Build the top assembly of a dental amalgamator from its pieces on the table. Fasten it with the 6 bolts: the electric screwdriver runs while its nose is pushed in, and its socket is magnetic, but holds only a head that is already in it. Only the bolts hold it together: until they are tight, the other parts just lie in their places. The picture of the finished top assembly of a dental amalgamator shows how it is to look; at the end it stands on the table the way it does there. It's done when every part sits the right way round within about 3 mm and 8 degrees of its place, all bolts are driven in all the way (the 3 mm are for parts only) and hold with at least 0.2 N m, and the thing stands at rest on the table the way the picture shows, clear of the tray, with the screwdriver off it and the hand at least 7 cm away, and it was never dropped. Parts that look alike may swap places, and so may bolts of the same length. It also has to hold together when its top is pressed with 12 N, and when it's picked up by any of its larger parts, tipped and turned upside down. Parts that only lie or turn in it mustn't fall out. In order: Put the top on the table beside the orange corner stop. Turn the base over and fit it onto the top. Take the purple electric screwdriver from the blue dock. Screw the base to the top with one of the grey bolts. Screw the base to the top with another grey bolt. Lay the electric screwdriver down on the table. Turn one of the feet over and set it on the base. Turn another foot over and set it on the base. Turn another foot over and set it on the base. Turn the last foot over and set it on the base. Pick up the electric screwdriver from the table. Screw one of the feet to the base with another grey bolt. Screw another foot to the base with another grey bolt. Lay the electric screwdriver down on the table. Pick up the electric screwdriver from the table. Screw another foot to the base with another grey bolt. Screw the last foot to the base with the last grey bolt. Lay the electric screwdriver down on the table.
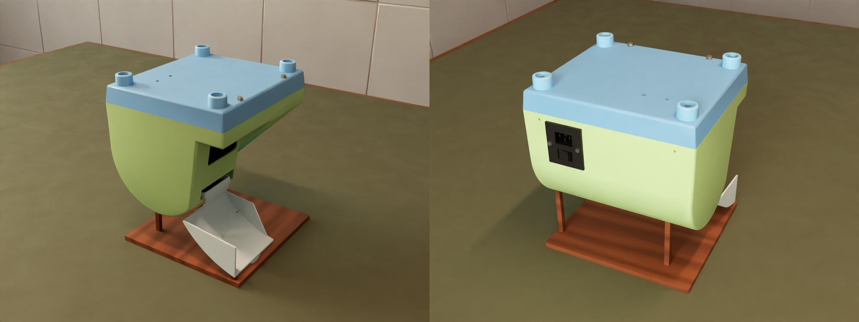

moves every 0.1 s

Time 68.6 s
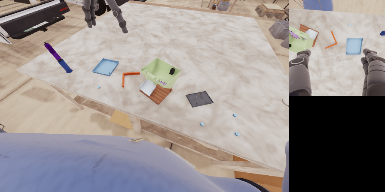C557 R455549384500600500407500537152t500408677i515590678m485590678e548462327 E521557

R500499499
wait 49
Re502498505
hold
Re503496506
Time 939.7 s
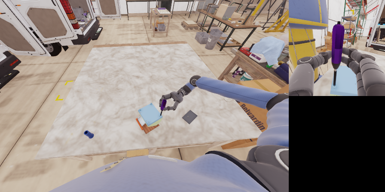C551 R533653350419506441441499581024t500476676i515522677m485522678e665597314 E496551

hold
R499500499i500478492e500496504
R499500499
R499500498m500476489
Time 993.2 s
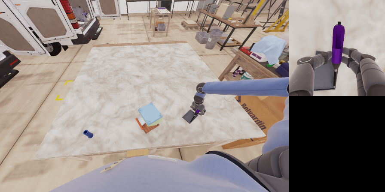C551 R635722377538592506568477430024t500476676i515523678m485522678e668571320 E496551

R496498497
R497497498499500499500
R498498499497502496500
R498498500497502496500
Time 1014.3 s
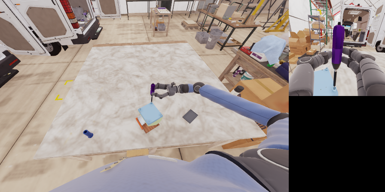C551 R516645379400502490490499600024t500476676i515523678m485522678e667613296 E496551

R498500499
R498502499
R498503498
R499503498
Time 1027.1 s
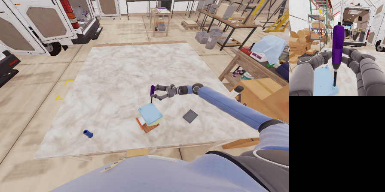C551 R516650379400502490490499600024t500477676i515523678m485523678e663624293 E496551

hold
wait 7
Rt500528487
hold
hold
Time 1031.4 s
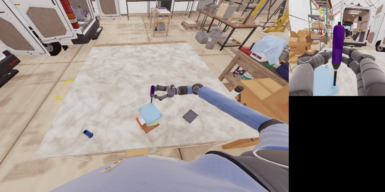C551 R516651380401502490490499600024t500477676i515523678m485523678e662624293 E496551

hold
hold
hold
R499501499
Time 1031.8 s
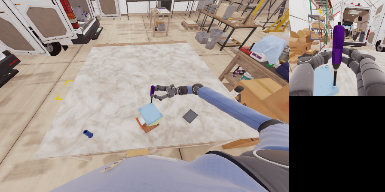C551 R516651380400502490490499600024t500477676i515523678m485523678e662624293 E496551

R499501499500500500500
hold
R499501498
hold
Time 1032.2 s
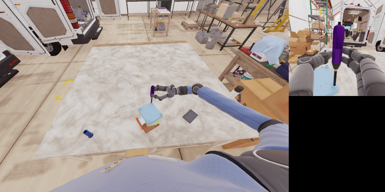C551 R516651380401502490490499600024t500477676i515523678m485523678e662624293 E496551

hold
R499501499m500476490
hold
hold
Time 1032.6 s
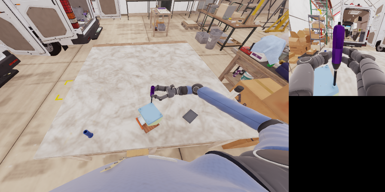C551 R516651380401502490490499600024t500477676i515523678m485523678e662624293 E496551

hold
hold
R499501499
hold
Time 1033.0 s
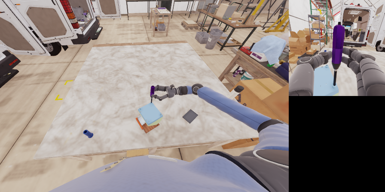C551 R516651380401502490490499600024t500477676i515523678m485523678e662624293 E496551

hold
hold
Re477541484
R499501498
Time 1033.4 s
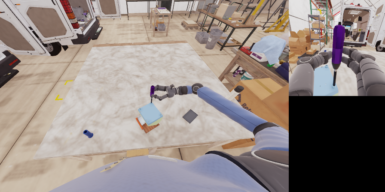C551 R516651380400502490490499600024t500477676i515523678m485522678e659629291 E496551

R499503497
R499502499
hold
hold
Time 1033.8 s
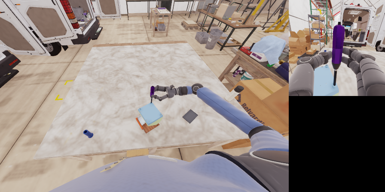C551 R516652380400502490490499600024t500477676i515523678m485523678e656635289 E496551

R499502499
hold
R499503498
hold
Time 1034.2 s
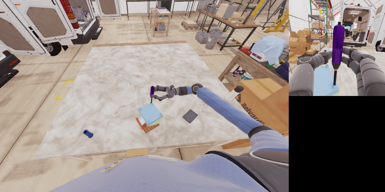C551 R516652380400502490490499600024t500477676i515523678m485523678e656635289 E496551

hold
hold
R499503499
hold
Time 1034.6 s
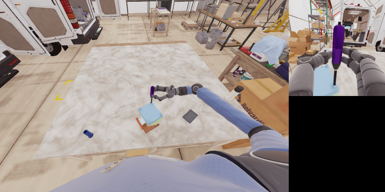C551 R516652380400502490490499600024t500477676i515523678m485522678e656635289 E496551

hold
hold
hold
R499503498
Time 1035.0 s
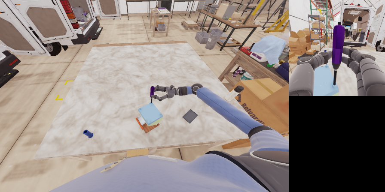C551 R516652380400502490490499600024t500477676i515523678m485522678e656635289 E496551

hold
hold
hold
R499503499t500527488i500475490m500475490
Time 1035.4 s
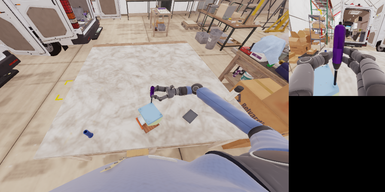C551 R516653380401501490490499599024t500478675i515524678m485524678e656635290 E496551

Rt500525489i500472488m500473488
Ri500474489m500474489
Rm500475490
Rt500527488i500475490
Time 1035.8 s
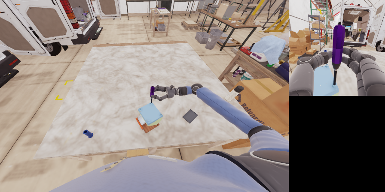C551 R516653380401501490490499599024t500477675i515523678m485523678e656635290 E496551

hold
hold
hold
hold
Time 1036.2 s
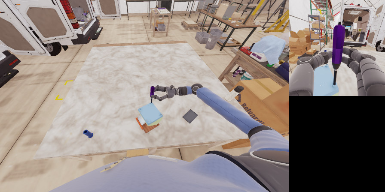C551 R516653380401501490490499600024t500477675i515523678m485523678e656635290 E496551

hold
hold
hold
hold
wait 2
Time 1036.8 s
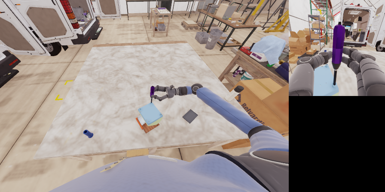C551 R516653380401501490490499600024t500477675i515523678m485523678e656635290 E496551

Re477533488
hold
R498503497
R499502497501500499500t500528487i500476491m500476491
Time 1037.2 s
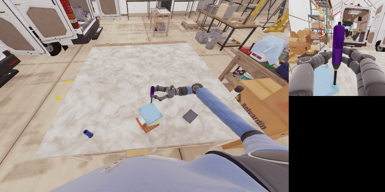C551 R516652380400502490490499600024t500477675i515523678m485523678e650643287 E496551

R499501495503500499500
R499500492505500499500
R498500489508500499500
R497501486510500498500
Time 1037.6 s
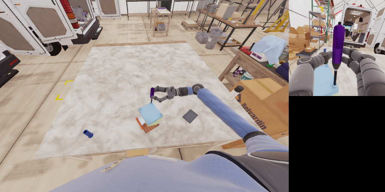C551 R515652376401504491490490599024t500477675i515523678m485523678e652642285 E496551

R497501485511500498500
R498502484512500498500
R498503484513500498500
R497504484513500497500m500475490
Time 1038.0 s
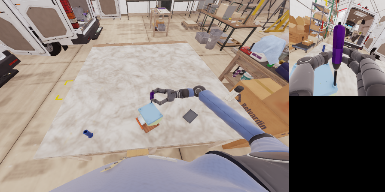C551 R515653371401508492490472596024t500477675i515524678m485523678e655640281 E496551

R497505484512500497500
R497505483512500498500
R498505484511500498500i500475490
R499503486509500498500t500527488
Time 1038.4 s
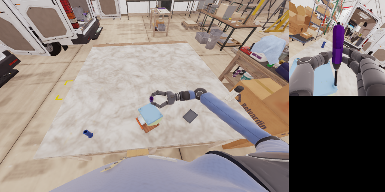C551 R514654365401512494489457589024t500477675i515523678m485523678e659638277 E496551

R499499491506500499500
R498496494
R497491494
R497487492t500528487
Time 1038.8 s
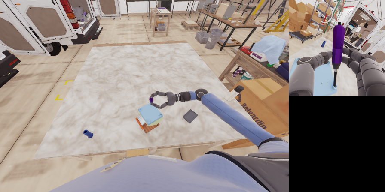C551 R513653362401513494488454588024t500477676i515523678m485523678e660636275 E496551

R498488492
R499491494i500476491
hold
hold
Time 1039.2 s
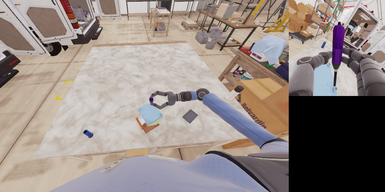C551 R513650360401513494488454588024t500477676i515523678m485523678e661635274 E496551

hold
R499498499
hold
hold
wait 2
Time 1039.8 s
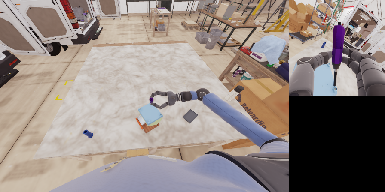C551 R513650360401513494488454588024t500477676i515523678m485523678e661635274 E496551

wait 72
Ri500477491
hold
hold
hold
hold
hold
hold
hold
hold
hold
hold
hold
hold
hold
hold
hold
hold
hold
hold
hold
hold
hold
hold
hold
hold
hold
hold
hold
hold
hold
hold
hold
hold
hold
hold
hold
hold
hold
hold
hold
hold
hold
hold
R499497499
R499495499
R499493501500500498500
R502492505499499495500
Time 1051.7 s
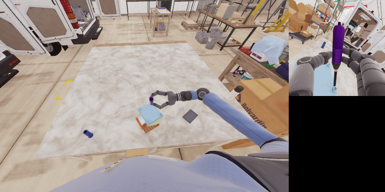C551 R513649361401514494488454588024t500477676i515523678m485523678e662635275 E496551

R506493510498499493500
R511497516498499489500
R516503522498498485500
R522511528498497483500
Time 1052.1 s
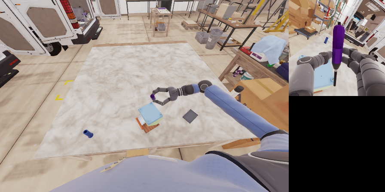C551 R518649368405529491480459589024t500477676i515523678m485523678e663629285 E496551

R524518530498497482500
R524523531499497481500
R522527531500497481500
R521530529501497482500
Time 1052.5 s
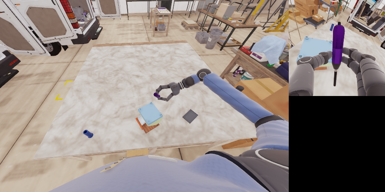C551 R529660381415552487467468589024t500477676i515523678m485523678e660621300 E496551

R521531527502497483500
R521531527502497483500
R521531527503498482500
R519533527503498482500
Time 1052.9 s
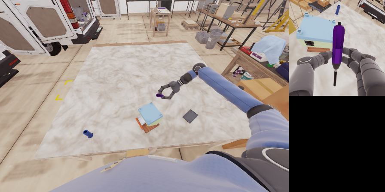C551 R539675393430570485457475587024t500477676i515523678m485523678e654617313 E496551

R517534526504498482500e486484531
R516535525504498482500e490472533
R517535525505498481500e491464535
R517535524506498480500e488464536
